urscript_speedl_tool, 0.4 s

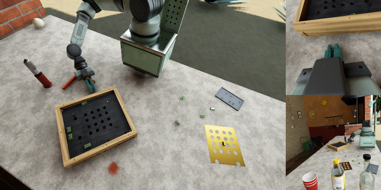R -251 626 435, 43 62 -66, -84 -1 -55, 11. Camera 644, 5 84 54, 100 -6 0

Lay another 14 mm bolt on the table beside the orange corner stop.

speedl(in_tool([0.000, 0.000, 0.000, 0.00, 0.02, 0.00]), a=5)
rq_move(255)
